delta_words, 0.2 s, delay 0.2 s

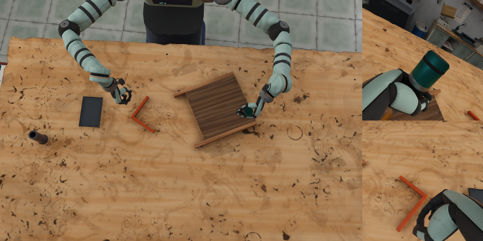R -216 1358 462, 66 69 29, -26 58 -78, 0, tips 15 33 90, 16 42 91, 5 36 58. L 249 1286 368, -94 35 0, -15 -41 90, 0, tips 11 -39 101, 19 -40 103, 4 -30 97. Base. Camera 1466, 1 97 25, 100 -1 0

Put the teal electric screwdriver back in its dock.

R right 0 tipaway 0 open 1t500501499i501499499m500500500 L left 27 up 6 tipnear 1 tipleft 1 open 1t499486494i497513493m500501500 B500500500
